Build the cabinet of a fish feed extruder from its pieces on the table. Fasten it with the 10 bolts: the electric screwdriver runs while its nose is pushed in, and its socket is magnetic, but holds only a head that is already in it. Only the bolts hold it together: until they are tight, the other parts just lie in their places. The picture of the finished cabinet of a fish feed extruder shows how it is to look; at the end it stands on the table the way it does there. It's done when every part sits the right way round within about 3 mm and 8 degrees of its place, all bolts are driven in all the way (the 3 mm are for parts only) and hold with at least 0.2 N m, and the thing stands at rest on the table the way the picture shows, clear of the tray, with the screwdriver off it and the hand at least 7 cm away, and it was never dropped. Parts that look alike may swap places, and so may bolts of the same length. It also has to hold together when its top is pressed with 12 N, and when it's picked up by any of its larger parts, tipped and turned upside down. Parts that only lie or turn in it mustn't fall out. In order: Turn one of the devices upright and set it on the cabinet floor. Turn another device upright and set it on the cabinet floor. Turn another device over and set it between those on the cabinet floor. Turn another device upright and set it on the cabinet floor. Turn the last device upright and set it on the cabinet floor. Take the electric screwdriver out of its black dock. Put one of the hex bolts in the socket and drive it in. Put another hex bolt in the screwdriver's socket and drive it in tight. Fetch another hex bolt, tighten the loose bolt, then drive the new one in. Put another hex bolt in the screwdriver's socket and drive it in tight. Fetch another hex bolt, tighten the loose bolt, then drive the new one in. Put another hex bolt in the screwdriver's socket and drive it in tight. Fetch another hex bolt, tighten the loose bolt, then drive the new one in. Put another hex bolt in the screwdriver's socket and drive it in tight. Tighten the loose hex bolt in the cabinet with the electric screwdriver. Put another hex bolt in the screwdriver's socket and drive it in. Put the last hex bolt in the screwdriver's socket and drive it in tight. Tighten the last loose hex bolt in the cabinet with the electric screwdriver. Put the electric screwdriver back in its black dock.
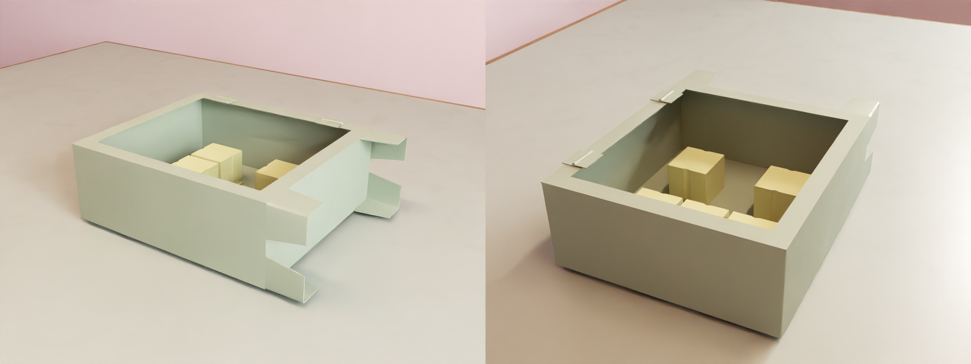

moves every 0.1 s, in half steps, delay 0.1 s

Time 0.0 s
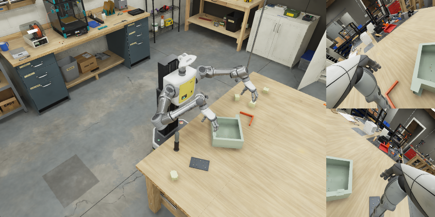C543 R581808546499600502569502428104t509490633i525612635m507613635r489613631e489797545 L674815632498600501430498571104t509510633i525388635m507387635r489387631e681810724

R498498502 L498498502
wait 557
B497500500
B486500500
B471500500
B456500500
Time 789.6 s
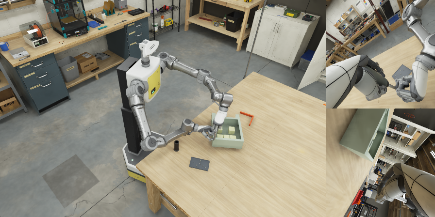C543 R592834534555527421583493555000t519545622i520557623m507548569r489546561e471818511 L590805536507600505548492587022t515469633i527431634m507431634r489454561e575762636

R498496508 Lt493465485
R494496506 L496496504t493465485
Lt493465485
R496496500 Lt493465485
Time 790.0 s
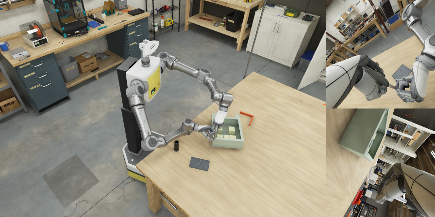C543 R592834534555527421583493555000t519545622i520556623m507548569r489546562e471818512 L590805536507600506548492587022t515469633i527431634m507431634r489454561e575762636

Rr500500499 Lt493465485
Rm500500499 Lt493465485
R500496504 Lt493465485
Lt493465485
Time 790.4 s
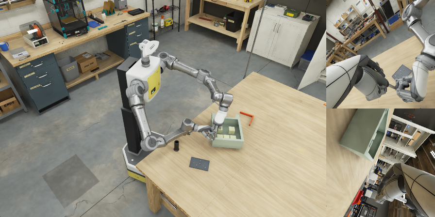C543 R592834534555527421583493555000t519545622i520557623m507548569r489546561e471818511 L590805536507600506548492587022t515469633i527431634m507431634r489454561e575762636

Lt493465485
R498496502 Lt493465485
R498498502 Lt493465485
R498506502 Lt493465485
R498514504i501496498 Lt493465485
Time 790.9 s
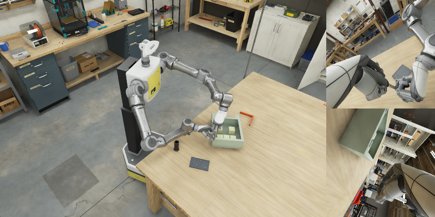C543 R592834534555527421583493555000t519545622i520557623m507548568r489546561e471818511 L590805536507600506548492587022t515469633i527431634m507431634r489454561e575762636

R500518504 Lt493465485
R500514504t501504498 Lt493465485
R500506502t500504498 Lt493465485
Lt493465485
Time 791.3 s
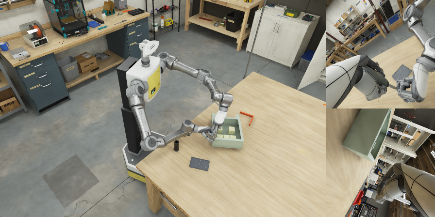C543 R592837534555527421583493555000t519546622i520556623m507548568r489546561e470819513 L590805536507600506548492587022t515469633i527431634m507431634r489454561e575762636

R498496504 Lt493465485
Lt493465485
Lt493465485
Lt493465485
Lt493465485
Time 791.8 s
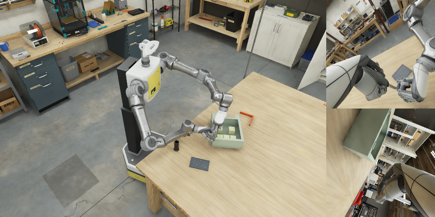C543 R592837534555527421583493555000t519546622i520556623m507548568r489546561e470820513 L590805536507600506548492587022t515469633i527431634m507431634r489454561e575762636

Lt493465485
Lt493465485
Lt493465485
R504498510 Lt493465485
R509500518 Lt493465485
R515500531 Lt493465485
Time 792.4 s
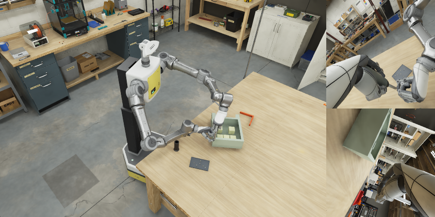C543 R592837534555527421583493555000t519546622i520556623m507548568r489546561e471820513 L590805536507600506548492587022t515469633i527431634m507431634r489454561e575762636

R518500539 Lt493465485
R516500539 Lt493465485
R513500533 Lt493465485
R505498520 Lt493465485
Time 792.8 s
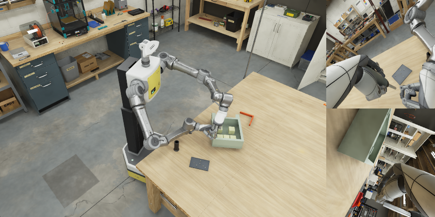C543 R596838541555527421583493555000t519546622i520556623m507548568r489546561e475822517 L590805536507600506548492587022t515469633i527431634m507431634r489454561e575762636

R502498510 Lt493465485
Lt493465485
Lt493465485
Lt493465485
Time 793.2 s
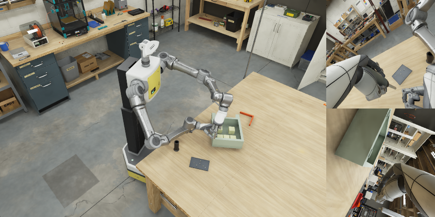C543 R597838543555527421583493555000t519546622i520556623m507548568r489546561e477823519 L590805536507600506548492587022t515469633i527431634m507431634r489454561e575762636

Lt493465485
Lt493465485
Lt493465485
Lt493465485
Lt493465485
Lt493465485
Lt493465485
Lt493465485
Lt493465485
Lt493465485
Lt493465485
Lt493465485
Lt493465485
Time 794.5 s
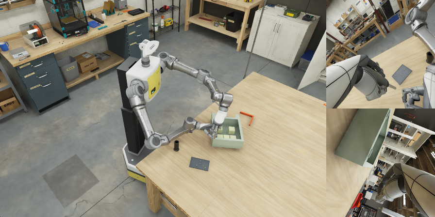C543 R597838543555527421583493555000t519546622i520556623m507548568r489546561e477823519 L590805536507600506548492587022t515469633i527431634m507431634r489454561e575762636

Lt493465485
Lt493465485
Lt493465485
Lt493465485
Lt493465485
Lt493465485
Lt493465485
Lt493465485
Lt493465485
Lt493465485
Lt493465485
Lt493465485
Lt493465485
Lt493465485
Lt493465485
Lt493465485
Lt493465485
Lt493465485
Lt493465485
Lt493465485
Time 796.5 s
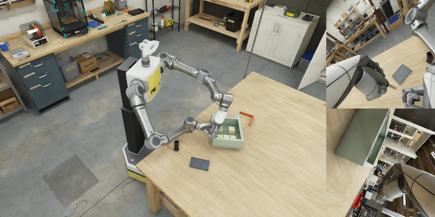C543 R597838543555527421583493555000t519546622i520556623m507548568r489546561e477823519 L590805536507600506548492587022t515469633i527431634m507431634r489454561e575762636

Lt493465485
Lt493465485
Lt493465485
Lt493465485
Lt493465485
Lt493465485
Lt493465485
Lt493465485
Lt493465485
Lt493465485
Lt493465485
Lt493465485
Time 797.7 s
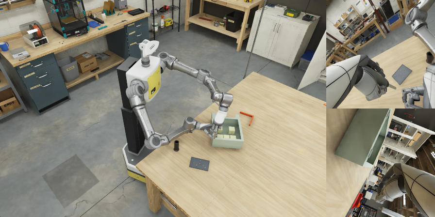C543 R597838543555527421583493555000t519546622i520556623m507548568r489546561e477823519 L590805536507600506548492587022t515469633i527431634m507431634r489454561e575762636

Lt493465485
Lt493465485
Lt493465485
Lt493465485
Lt493465485
Lt493465485
Lt493465485
Lt493465485
Lt493465485
Lt493465485
Lt493465485
Lt493465485
Lt493465485
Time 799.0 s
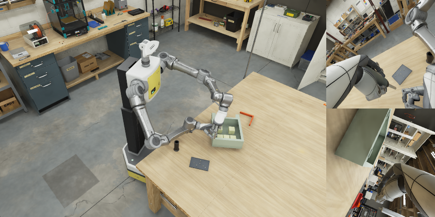C543 R597838543555527421583493555000t519546622i520556623m507548568r489546561e477823519 L590805536507600506548492587022t515469633i527431634m507431634r489454561e575762636

Lt493465485
Lt493465485
Lt493465485
Lt493465485
Lt493465485
Lt493465485
Lt493465485
Lt493465485
Lt493465485
Lt493465485
Lt493465485
Lt493465485
Lt493465485
Lt493465485
Lt493465485
Lt493465485
Lt493465485
Lt493465485
Lt493465485
Lt493465485
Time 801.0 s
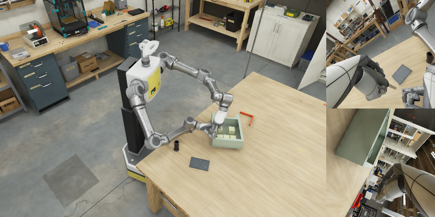C543 R597838543555527421583493555000t519546622i520556623m507548568r489546561e477823519 L590805536507600506548492587022t515469633i527431634m507431634r489454561e575762636

Lt493465485
Lt493465485
Lt493465485
Lt493465485
Lt493465485
Lt493465485
Lt493465485
Lt493465485
Lt493465485
Lt493465485
Lt493465485
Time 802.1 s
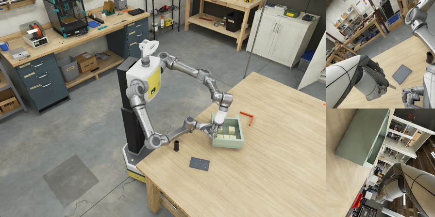C543 R597838543555527421583493555000t519546622i520556623m507548568r489546561e477823519 L590805536507600506548492587022t515469633i527431634m507431634r489454561e575762636

Lt493465485
Lt493465485
Lt493465485
Lt493465485
Lt493465485
Lt493465485
Lt493465485
Lt493465485
Lt493465485
Lt493465485
Lt493465485
Lt493465485
Lt493465485
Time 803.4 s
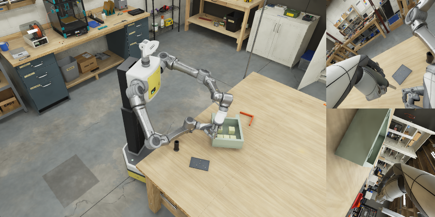C543 R597838543555527421583493555000t519546622i520556623m507548568r489546561e477823519 L590805536507600506548492587022t515469633i527431634m507431634r489454561e575762636

Lt493465485
Lt493465485
Lt493465485
Lt493465485
Lt493465485
Lt493465485
Lt493465485
Lt493465485
Lt493465485
Lt493465485
Lt493465485
Lt493465485
Lt493465485
Lt493465485
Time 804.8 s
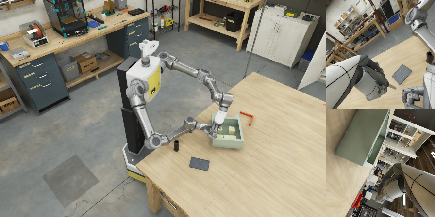C543 R597838543555527421583493555000t519546622i520556623m507548568r489546561e477823519 L590805536507600506548492587022t515469633i527431634m507431634r489454561e575762636

R496498500504502500500 L502490508t493465485
R494502496508506500500t500504499 L507484514t493465485
R491506488518512501500m499500501 L521476525t493465485
R485508479526516501500i500497499e492508506 L534474537t493465485
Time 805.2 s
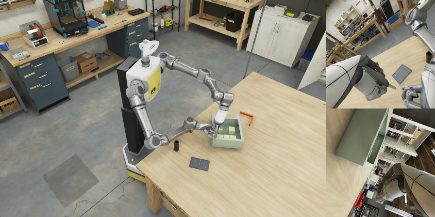C543 R596839542552530420585491552000t519546622i520556623m507548568r489546561e476823519 L591803537507600506548492587022t515469633i527431634m507431634r489454561e576762637

R479512473536522499500i500496499m500500501r500500501 L550478552t493465485
R475514465544528500500t500504498 L561488565500500502500t493465485
R471520465548534500500t500503499i500497499m500500502r500499502 L565506573t493465485
R469520465546536498500t500501499i500499499r500498505e485524519 L565524575t493465485
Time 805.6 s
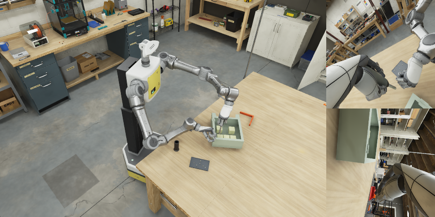C543 R592843535539552424592479533000t519546622i520555623m507548569r489546562e473827521 L603800547507600505548492587022t515469633i527431634m507431634r489454561e580760643

R467522467546538498500t499496500i499504501m500501506r500497507 L563538579t493465485
R465522467546538498500t500498500i500501501m500500505r500499507 L561544583t493465485
R463522472544540496500t499496500i499503500 L557546584t493465485e516522549
R461524474542542496500t500499500i500501500m500500502 L554548586t493465485
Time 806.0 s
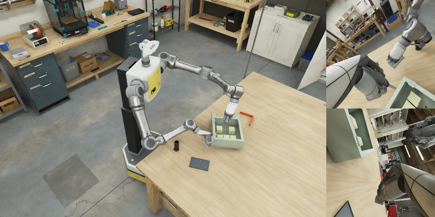C543 R584850527522576438596472499000t519544622i519558624m507548575r489543570e468832525 L616809563506600505549492587022t515469633i527431634m507431634r489454561e584766654

R461524474540544496500t500497500i500503500m500500502 L549550580t493465485
R461526472538546498500t500499500i500501500m500500502 L541552570502500500500t493465485
R459526474536548497500t500497500i500502500m500500502 L528556551t493465485
R457524474534548495500t500499500i500501500m500500502e499524536 L515562533t493465485
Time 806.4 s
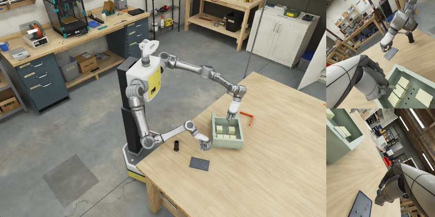C543 R575856522508591459589475462000t518541622i519560624m507547577r489544571e465838532 L626820578506600506548492587022t515469633i527431634m507431634r489454561e587771664

R455524476532548495500t500498500i500502500m499500502 L503566518t493465485
R453528476530550495500t500499500 L498564508t493465485
R453530478528552495500t500499500m500500501 L496564502t493465485
R451530478526554497500t500499500i499501500 L498560500t493465485e489522478
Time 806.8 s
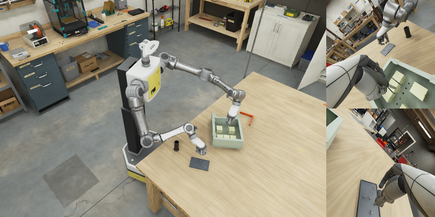C543 R565863518501598480569485429000t518539622i519562624m506547579r489544571e463843540 L628835581506600506548492587022t515469633i527431634m507431634r489454561e586778666

R453530478524552497500e505514536 L498552500t493465485
R455534480520550499500 L496538500t493465485
R461532484514542499500 L496526500t493465485
R468532491510532498500 L496518502t493465485
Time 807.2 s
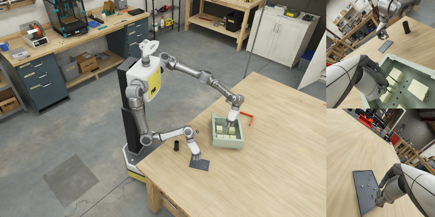C543 R556870514500600498539498408001t518538622i519563624m507547580r489544571e462847548 L628846581506600506548492587022t515469633i527431634m507431634r489454561e584782663

R480526495506520500500 L496506502t493465485
R490520498 Lt493465485
R496510500500504500500 Lt493465485
R498502502 Lt493465485
